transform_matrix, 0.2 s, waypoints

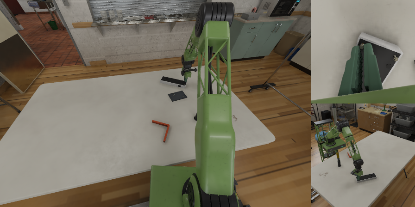R 962 -63 39, 11 -12 -99, -96 -26 -8, 6. Base. Head 2 48. Camera 19 197 747, 67 2 -74, 3 -100 0
matrix: 0.247 -0.963 0.110 0.962 -0.958 -0.259 -0.120 -0.063 0.144 -0.076 -0.987 0.039; gripper: 0.006
base: 0.000 0.000 0.000
head: 0.034 0.836

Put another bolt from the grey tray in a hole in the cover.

matrix: 0.247 -0.963 0.110 0.962 -0.958 -0.259 -0.120 -0.063 0.144 -0.076 -0.987 0.035; gripper: 0.000
